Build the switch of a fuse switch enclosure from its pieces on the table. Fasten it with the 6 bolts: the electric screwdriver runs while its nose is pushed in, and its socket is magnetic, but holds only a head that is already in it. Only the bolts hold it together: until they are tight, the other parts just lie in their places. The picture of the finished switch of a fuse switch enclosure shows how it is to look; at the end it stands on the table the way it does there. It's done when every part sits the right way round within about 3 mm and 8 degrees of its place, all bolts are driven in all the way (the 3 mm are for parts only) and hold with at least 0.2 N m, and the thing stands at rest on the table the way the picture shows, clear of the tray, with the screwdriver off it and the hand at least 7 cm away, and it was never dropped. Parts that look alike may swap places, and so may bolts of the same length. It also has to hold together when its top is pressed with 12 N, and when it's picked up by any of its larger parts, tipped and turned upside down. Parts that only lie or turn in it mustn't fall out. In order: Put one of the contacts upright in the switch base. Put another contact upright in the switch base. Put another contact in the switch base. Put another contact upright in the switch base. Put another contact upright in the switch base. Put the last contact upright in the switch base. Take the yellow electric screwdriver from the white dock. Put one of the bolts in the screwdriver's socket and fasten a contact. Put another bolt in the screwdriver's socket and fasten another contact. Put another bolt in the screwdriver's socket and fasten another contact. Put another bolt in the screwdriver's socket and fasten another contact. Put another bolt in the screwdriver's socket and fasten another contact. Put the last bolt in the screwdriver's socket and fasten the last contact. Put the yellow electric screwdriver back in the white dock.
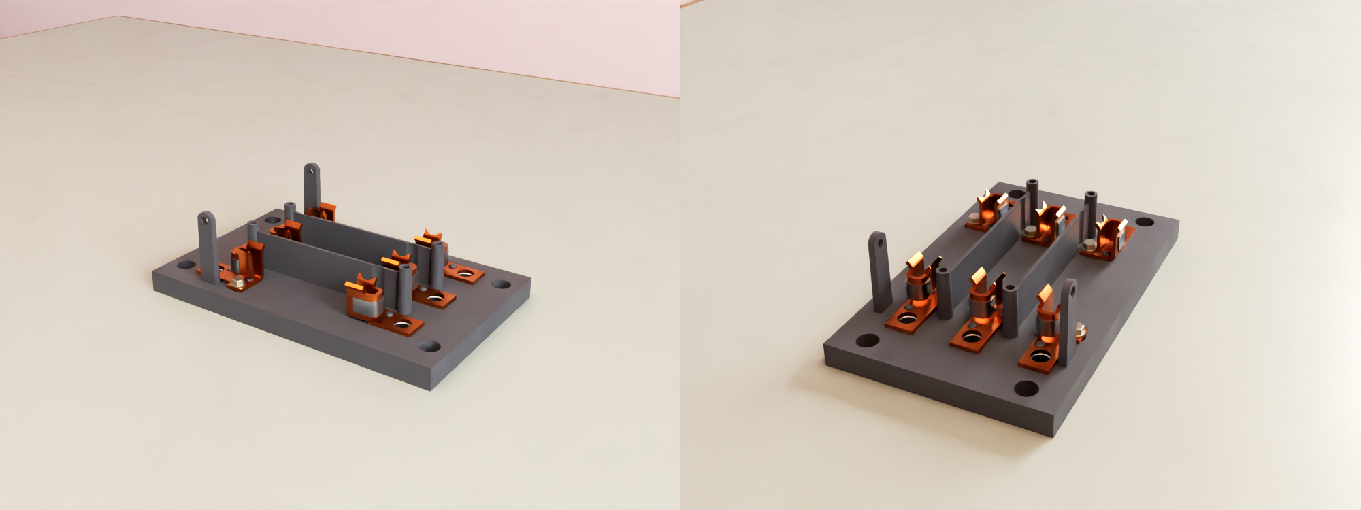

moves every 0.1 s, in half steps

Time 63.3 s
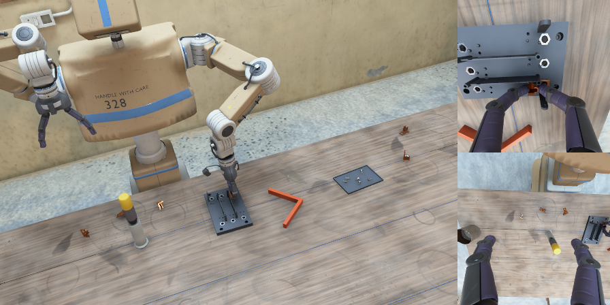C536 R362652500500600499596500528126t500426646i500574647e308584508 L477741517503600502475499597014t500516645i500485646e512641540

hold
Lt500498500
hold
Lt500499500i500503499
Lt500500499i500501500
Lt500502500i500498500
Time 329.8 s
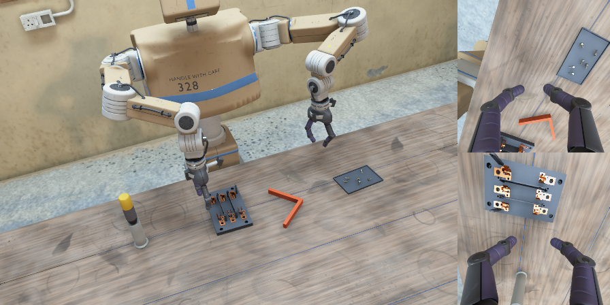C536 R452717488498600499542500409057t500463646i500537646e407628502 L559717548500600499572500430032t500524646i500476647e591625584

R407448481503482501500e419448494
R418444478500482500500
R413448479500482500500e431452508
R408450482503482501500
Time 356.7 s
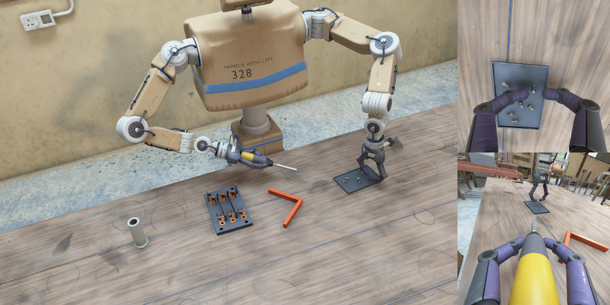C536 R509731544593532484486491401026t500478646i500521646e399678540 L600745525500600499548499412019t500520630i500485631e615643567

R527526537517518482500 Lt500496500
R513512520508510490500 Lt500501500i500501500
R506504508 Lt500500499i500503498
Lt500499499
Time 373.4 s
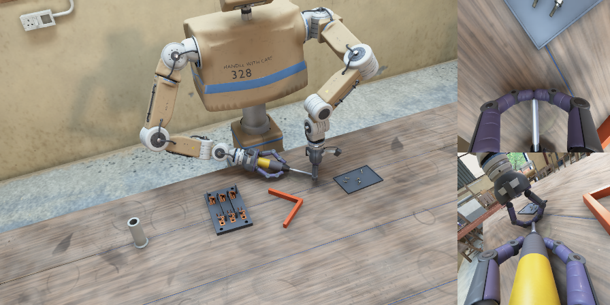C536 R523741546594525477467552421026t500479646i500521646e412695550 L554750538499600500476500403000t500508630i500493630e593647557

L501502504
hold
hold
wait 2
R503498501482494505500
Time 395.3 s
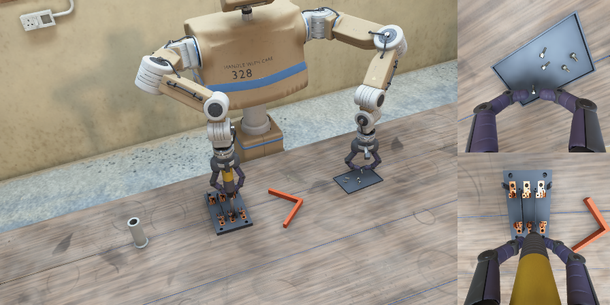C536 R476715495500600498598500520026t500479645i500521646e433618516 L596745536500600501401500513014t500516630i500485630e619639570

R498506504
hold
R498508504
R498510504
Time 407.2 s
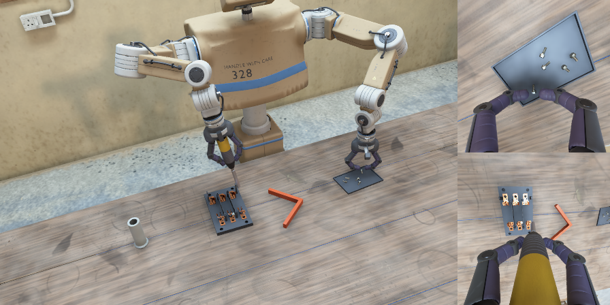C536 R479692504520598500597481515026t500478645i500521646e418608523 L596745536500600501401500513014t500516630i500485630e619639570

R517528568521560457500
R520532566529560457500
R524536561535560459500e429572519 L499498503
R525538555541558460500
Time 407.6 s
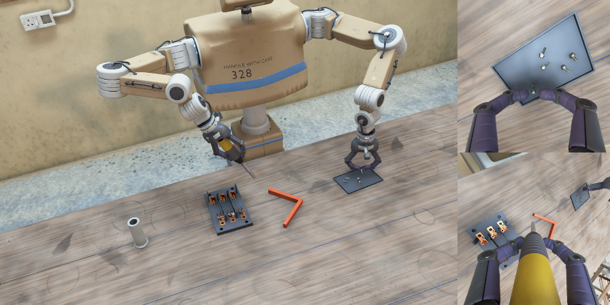C536 R484700517548588505584456468026t500478645i500521646e401622526 L596745536500600501401500513014t500516630i500485630e619639570

R529542553544556461500
R531544549543554464500
R532548548543552464500
R535552549543552464500
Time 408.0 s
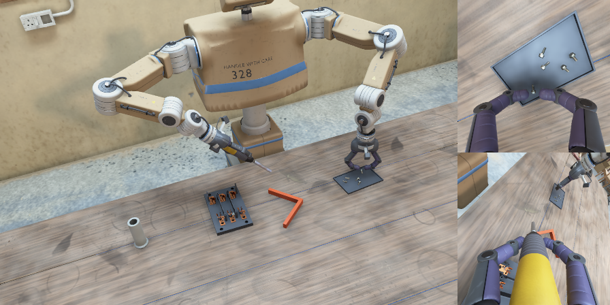C536 R492709527571570506552454427026t500478645i500521646e391638531 L596745536500600501401500513014t500516630i500485630e619639570

R539558551545554463500
R544562557545554460500 L499502503500498500500
R547564560544552458500e516612523 L499506503500496500500
R550568560541552458500 L501510502500494500500
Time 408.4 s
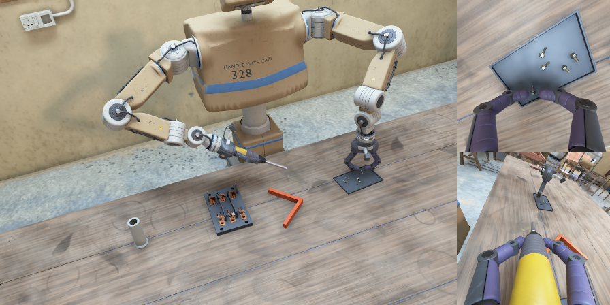C536 R502722538588547496509474404026t500478645i500521646e390658535 L596746536500600501401500511014t500516630i500485630e619639570

R550566560536548461500 L502512503500494500500
R542556556530542465500 L502514503500492500500
R532540544521532471500 L499512503500494500500
R525528534514522478500 L499508503500496500500
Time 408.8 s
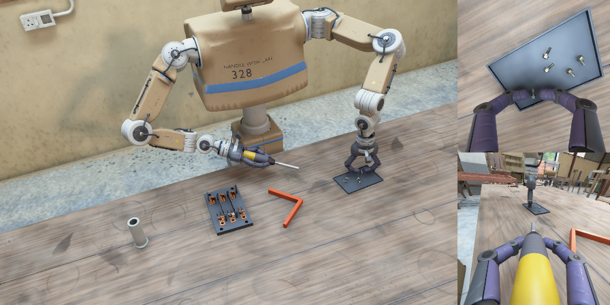C536 R510732546593530481481494402026t500478645i500521646e399683545 L596748536500600501400500507014t500516630i500485630e618642570

R517516522508512487500
R508506512504506495500
hold
hold
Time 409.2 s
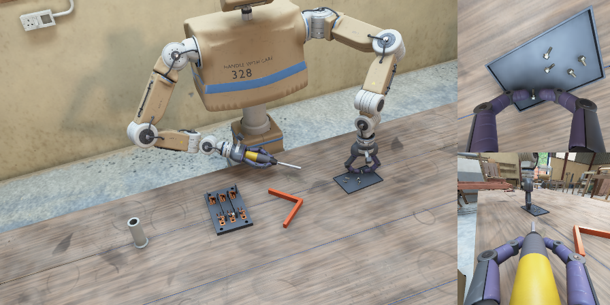C536 R512734549594526476475500403026t500478645i500521646e402689549 L596749536500600501400500506014t500516630i500485630e618642570

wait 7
L501500502
hold
L499500503
hold
Lt500499501i500499501
hold
Li500500501
Lt500498499i500504499
Lt500497498i500506497
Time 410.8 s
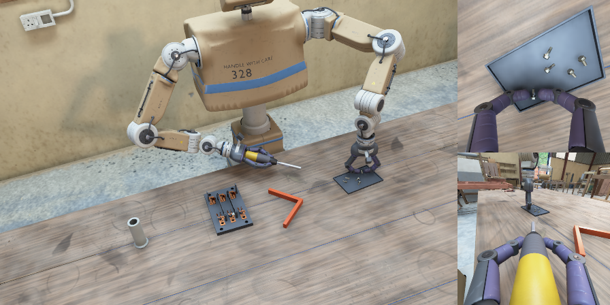C536 R512734549594526476475500403026t500478645i500521646e402689549 L596749536500600501400500506012t500515630i500486630e618642570

hold
Li500504499
Lt500499500
Lt500498500i500502500
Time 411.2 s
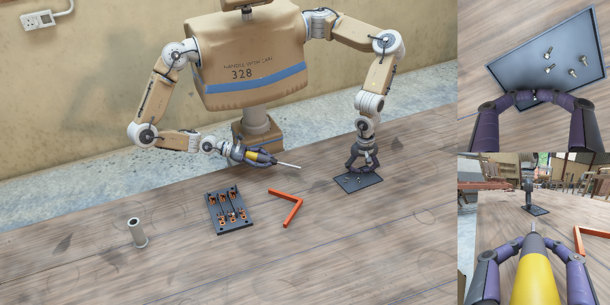C536 R512734549594526476475500403026t500478645i500521646e402689549 L596750536500600501400500506004t500512628i500492628e618643570

Lt500498500i500502500
Lt500498500i500502500
Lt500498500i500502500
Lt500498500i500502500
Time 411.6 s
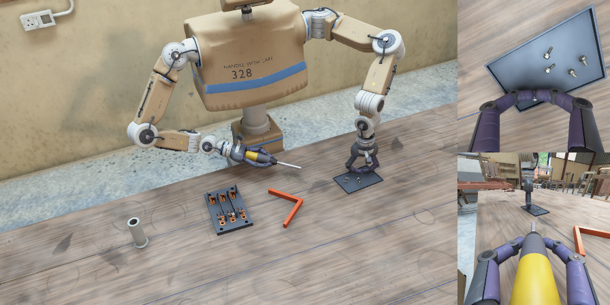C536 R512734549594526476475500403026t500478645i500521646e402689549 L596749536500600501400500506000t500509628i500493628e618643570

hold
Lt500500501i500500501
Lt500499500i500502499
hold
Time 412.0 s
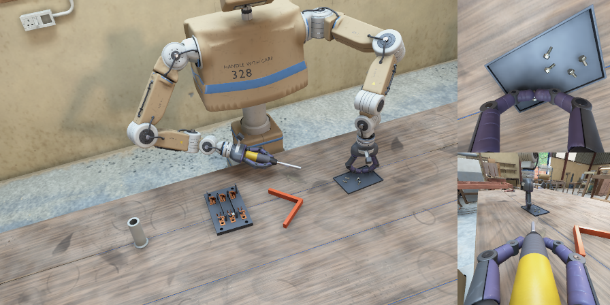C536 R512734549594526476475500403026t500478645i500521646e402689549 L596749536500600501400500506000t500509629i500493629e618642570

Lt500498500i500503499
hold
L499494503
L498490504500498500500t500498499
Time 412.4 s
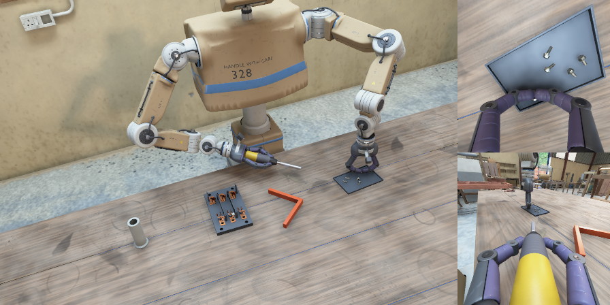C536 R512734549594526476475500403026t500478645i500521646e402689549 L596749536500600501400500506000t500509629i500493629e618642570

L488482503500488500500t500497499i500504498
L473478503500474500500
L447484504500450500500i500504498
L423492504499428498500t500497498
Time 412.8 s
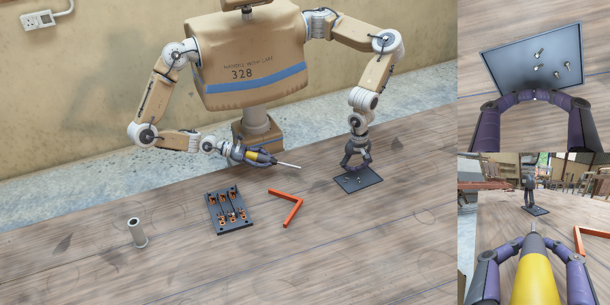C536 R512734549594526476475500403026t500478645i500521646e402689549 L588746536499600501402500480000t500508630i500494629e617642569

L411496507499418498500
L402496508500410500500
L397496509500404500500
L395496508500402500500
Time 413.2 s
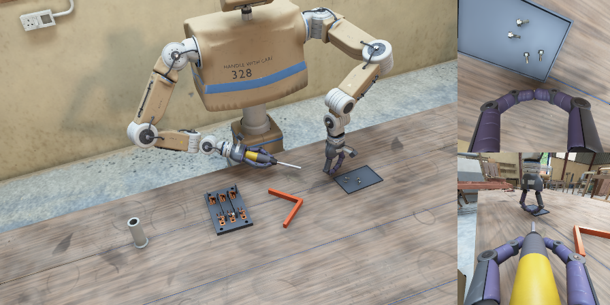C536 R512734549594526476475500403026t500478645i500521646e402689549 L568746537499600500435500424000t500508630i500494629e608648563

L406500508500412500500
L425504507500428500500
L451512506500450500500
L476516504500474500500
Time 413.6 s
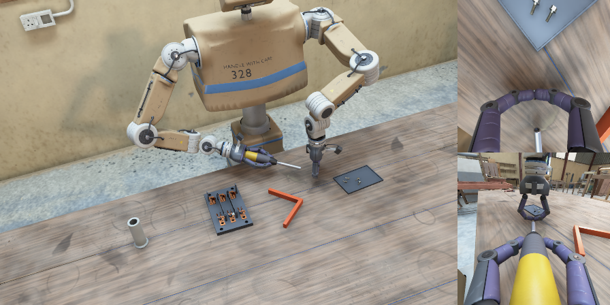C536 R512734549594526476475500403026t500478645i500521646e402689549 L554748538500600501474500403000t500508630i500494629e597654559

L492516503
L499512503
hold
Li500504499
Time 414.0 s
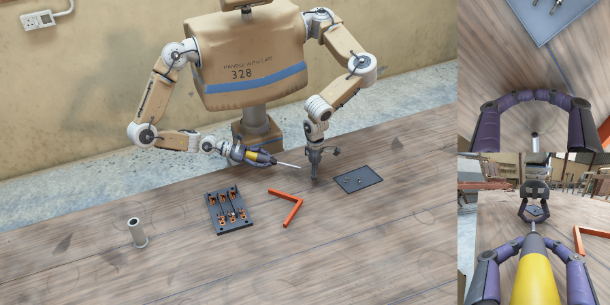C536 R512734549594526476475500403026t500478645i500521646e402689549 L553750538500600500476500403000t500508629i500493629e595656559

hold
hold
Li500505498
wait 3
Li500505497
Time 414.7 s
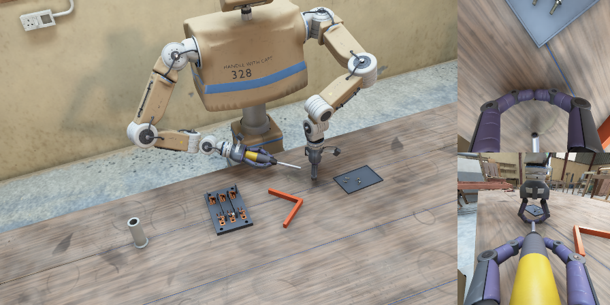C536 R512734549594525476475500403026t500478645i500521646e402689549 L553750538499600500476500403000t500508629i500493630e595656559

hold
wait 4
R501498502498500501500
R506500501488496503500
R512506499473492506500
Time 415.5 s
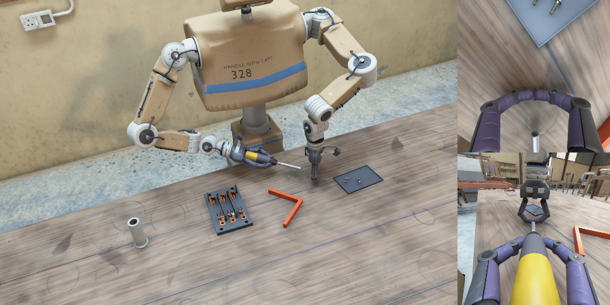C536 R512734549594526476476498403026t500478645i500521646e402689549 L553750538499600500476500403000t500508629i500493630e595656559

R519514497453488512500
R527520494441486516500
R532518493444486514500
R529514493455488511500
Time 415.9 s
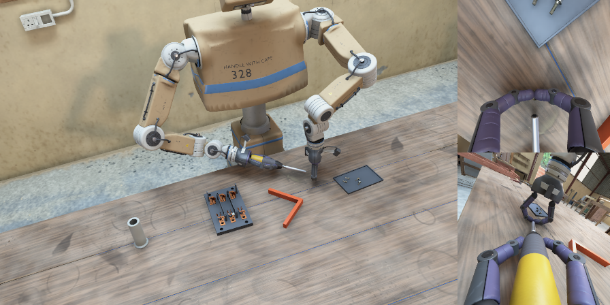C536 R517739547594524476487460409026t500478645i500521646e408692549 L553750538499600500476500403000t500508629i500493630e595656559

R521508495476494507500e525504488
R513504498491498504500
L502498503
R501498502501500502500
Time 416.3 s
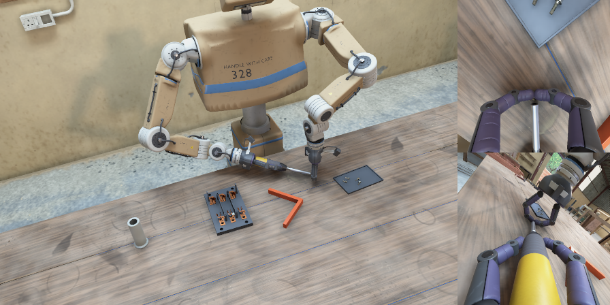C536 R520740546594525476491449414026t500478645i500521646e412693547 L553750538499600500476500403000t500508629i500493630e595656559

hold
L501498502t500497499
hold
Li500506497
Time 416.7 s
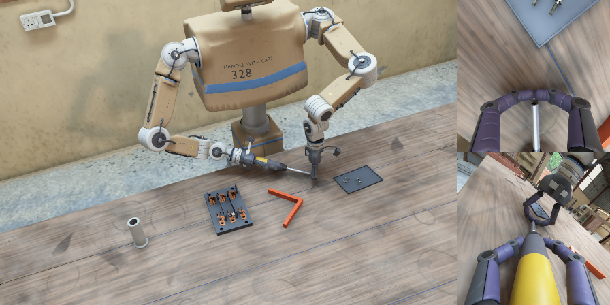C536 R520740546594525476491450414026t500478645i500521646e412693547 L553750538499600500476500403000t500508629i500493630e595656559

hold
hold
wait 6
Li500506496
R501496502
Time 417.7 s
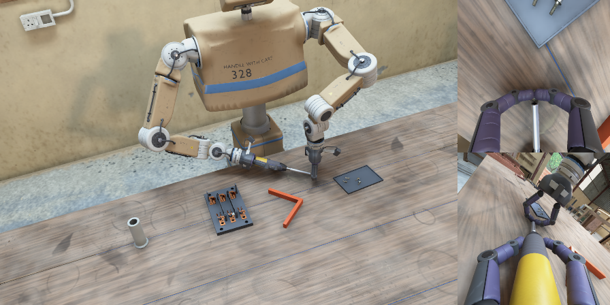C536 R520740546594525476491450414026t500478645i500521646e412693547 L553750538499600500476500403000t500508629i500493630e595656559

R504498499 L501500502
R507500500 L501502502
R507500500
R507498500
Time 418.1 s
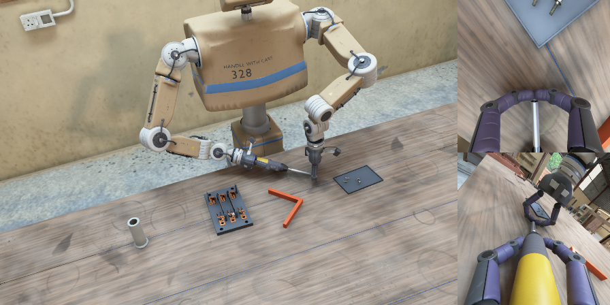C536 R521741546594525476491450414026t500478645i500521646e413693547 L554750538499600500476500403000t500508629i500493629e595656559

R507498500 Li500505497
R506498501513502498500
R504498502538510491500 Lt500498499
R504498502539510490500
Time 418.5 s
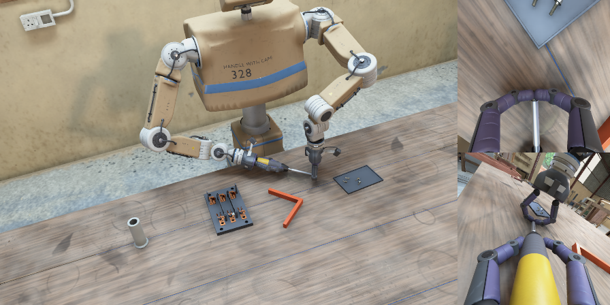C536 R522741546594525476486465407026t500478645i500521646e413693548 L554750538500600500476500403000t500508629i500493629e595656559

R504496502515504497500
R503496501511502498500
R502496499532508493500
R502498499538510491500
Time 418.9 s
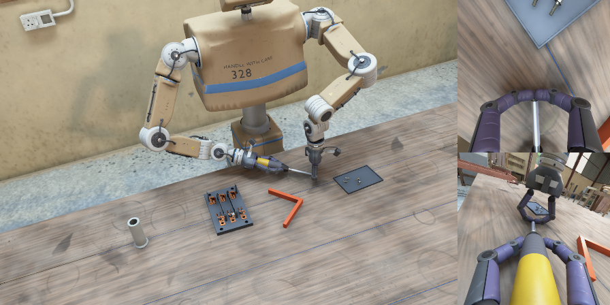C536 R522741546594525476482477404026t500478645i500521646e412694549 L554750538500600500476500403000t500508629i500493629e595656559

R503496501517504496500
R503496501511502498500e506498494
R505496504532508493500
R505496504536510493500
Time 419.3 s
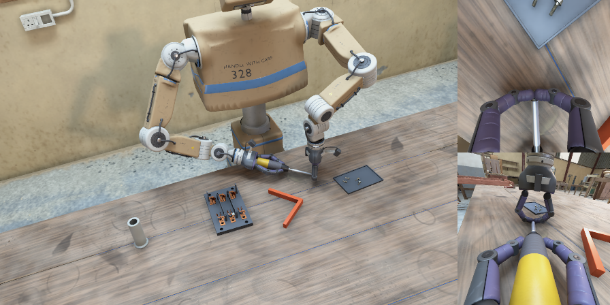C536 R522741546594526477476499403026t500478645i500521646e412694549 L554750538500600500476500403000t500508629i500493629e595656559

R503496505517504496500
R502498503511502498500 L499502503
R500498500532508493500
R500496500538510491500
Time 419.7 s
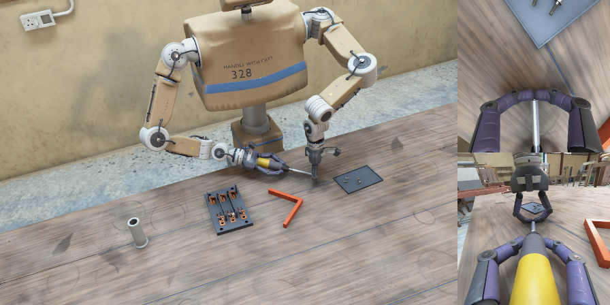C536 R523741546594526477472516405026t500478645i500521646e411694550 L554750538500600500476500403000t500508629i500493629e595656559

R500496500515504497500
R501496502511502498500 L501500504
R501496502532508493500e501500497
R499496503536510493500t500522492
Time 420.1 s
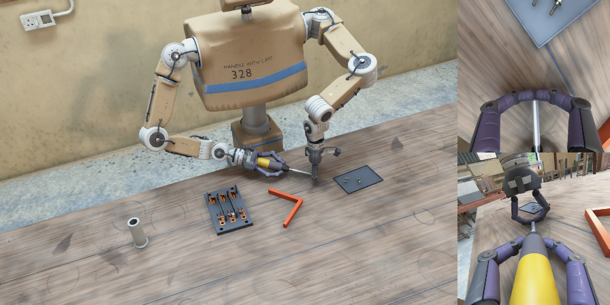C536 R523741546594526477469533411026t500478645i500521646e411694551 L554750538500600500476500403000t500509629i500494629e595656559

R499496503515504497500
R501498502511502498500i500467484
R501498502532508493500
R499496503536510493500 Lt500497499
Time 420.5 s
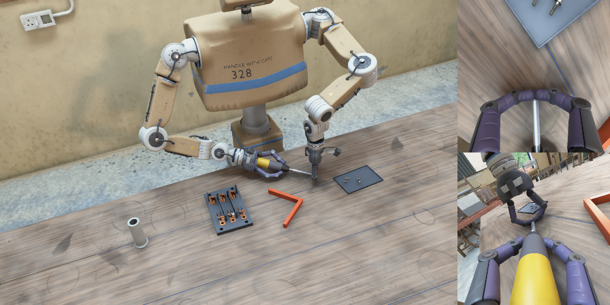C536 R523741546594526478467549419026t500478646i500521646e410695551 L554750538500600500476500403000t500509629i500494629e595656559

R501496504515504497500
R502498503496498501500 L499498503
R501498502494498502500
hold
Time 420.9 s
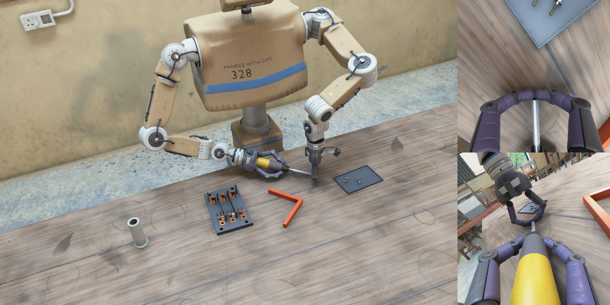C536 R522741546594526478467550420026t500479646i500521646e410695552 L554750538500600500476500403000t500509629i500494629e595656559

R501496502
hold
L499500503t500498499i500504498
Lt500499500i500502500
Lt500501500i500499500
L502496503t500503500i500497500
L502494503t500506501i500495500
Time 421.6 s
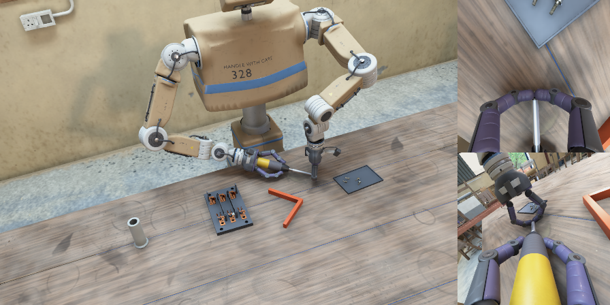C536 R523741546594526478467550420026t500479646i500521646e410695552 L554750538499600500476500403000t500510629i500493629e595656559

L506486501t500508502i500492501
L512478499t500505500
R497492502 L516468499
R495486503 L518464498e513464498
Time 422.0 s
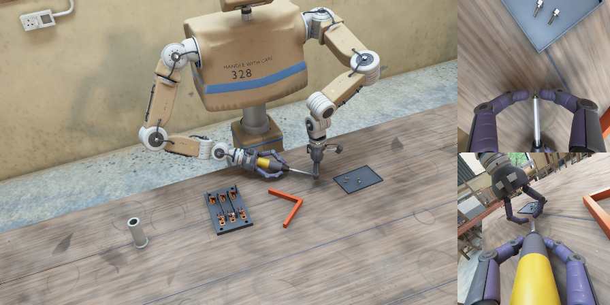C536 R522740546594526478467550420026t500479646i500521646e410695552 L556746538499600500476500403015t500517630i500485630e598653560

R491478504 L514470500
R487470506 L512478499e504470495
R488472503 Li500499500
R492476503
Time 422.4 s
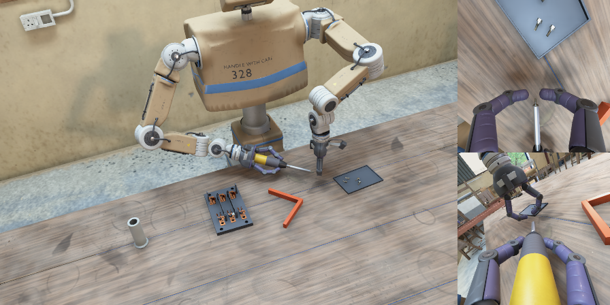C536 R520736546594526478467550420026t500479646i500521646e406693551 L558742537500600500476500403016t500517630i500485630e599647559

R497484502
hold
hold
hold
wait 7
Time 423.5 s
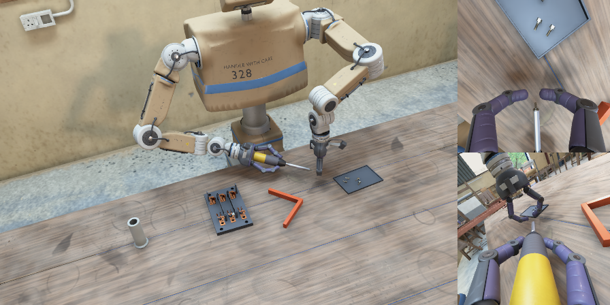C536 R520734546594526478467550420026t500479646i500521646e405692551 L558742537499600500476500403016t500517630i500484630e599647559

hold
hold
hold
Rt500522491
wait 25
R499494498498498501500 L503496501500502500500t500499500i500501500
R492488491494494506500e494478477 L509496496500510500500t500497499i500504498
R483480478490488514500 L520496491500524500500t500496499i500505498
R469466458483480521500 L533496485498538501500t500500501i500500501
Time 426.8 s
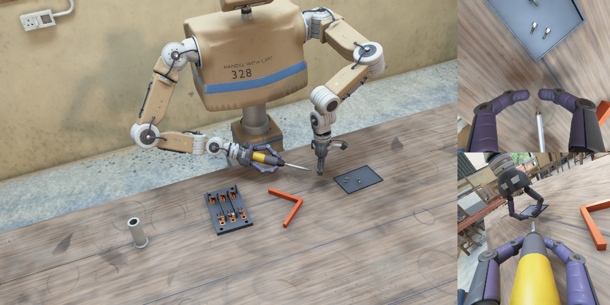C536 R518733544594529481469545417026t500479646i500521646e404688547 L559742536499600501468500405011t500514629i500487629e600646559

R458454441479470529500 L546496479498554501500
R447442429474462532500 L560494471500568500500
R444438424469458536500 L568494469499576498500
R444436427465456538500i500468484 L566490470498576501500
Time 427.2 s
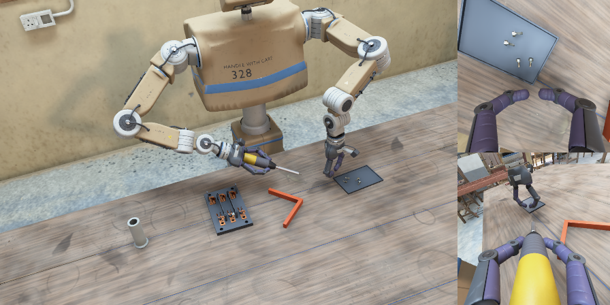C536 R508724531588547496483523404026t500479646i500521646e395666535 L571741530500600501430501428013t500515630i500485631e604642561

R445434429462452537500e495384457 L562488470498576501500
R445436433459450540500 L562488470498578501500
R446438435456448539500 L562492470498576501500
R445440440456448539500 L555500478500568500500
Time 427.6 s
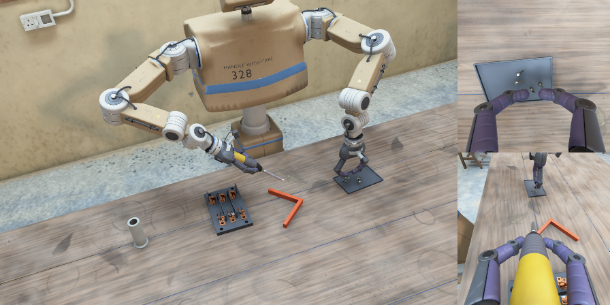C536 R496712517572569507515494401026t500479646i500521646e395645528 L583740524499600501403499475014t500515630i500485631e607638562

R447442446456446539500 L542508484499552498500
R446442452453442541500 L525514490497534499500
R447442456454440543500 L512518497498518501500
R448448458460442544500e555416482 L506516501e494524499
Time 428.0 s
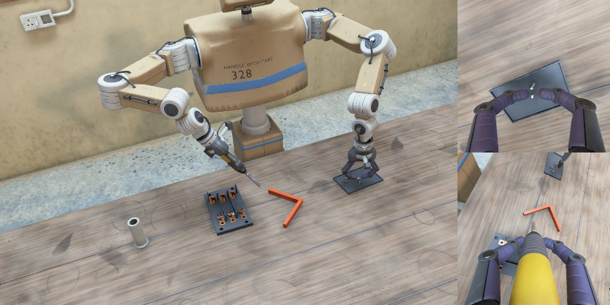C536 R484702506548588506556475421026t500479646i500521646e401629524 L589743521499600501400499502014t500515630i500485631e607639562

R448454458465440545500 L501512502
R449462460475440546500
R452472460482442546500
R458484463486450541500e580446490
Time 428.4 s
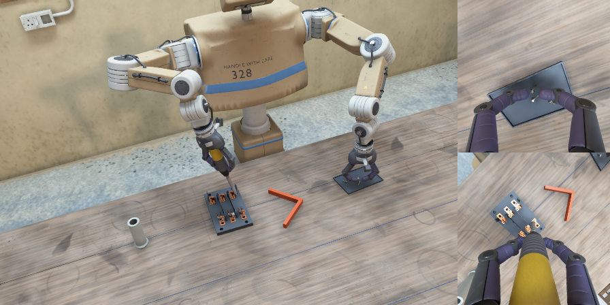C536 R472695497518598501588485456026t500479646i500521646e413615522 L590745521499600501400499503014t500515630i500485631e607641562

R468500471491460533500e570456494
R479516483493474522500
R488524493496486512500
R494522499
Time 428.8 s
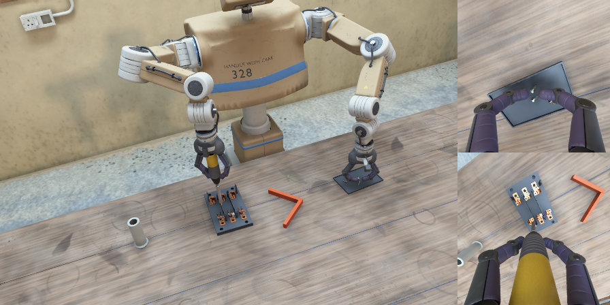C536 R467698493501600499597499476026t500479646i500521646e422610521 L590745521499600501400499503014t500515630i500485631e607641562

R500512500
hold
hold
R501496504
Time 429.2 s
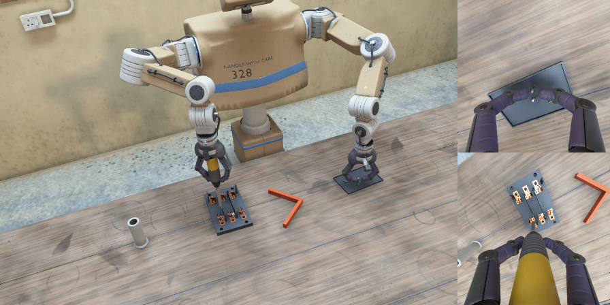C536 R467700492501600499597499476026t500479646i500521646e423611520 L590745521499600501400499502014t500515630i500485631e607641562

hold
hold
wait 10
R501496502
R501500502
